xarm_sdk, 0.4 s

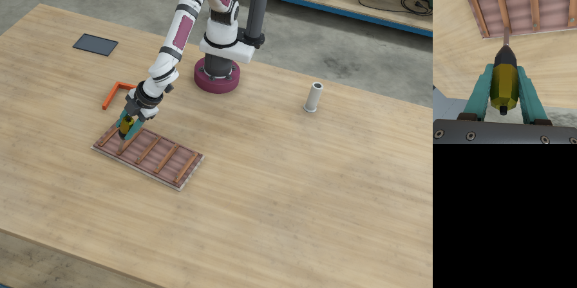R 499 -120 922, 10 -44 -89, 47 81 -34, 33. Camera 1196 291 1781, -65 -14 -75, -31 95 9
arm.set_servo_cartesian([498.6, -120.5, 921.7, -159.1, 16.9, 156.3])
arm.set_gripper_position(352)

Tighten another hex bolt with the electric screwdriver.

arm.set_servo_cartesian([503.4, -111.4, 920.0, -155.4, 16.7, 157.7])
arm.set_gripper_position(248)
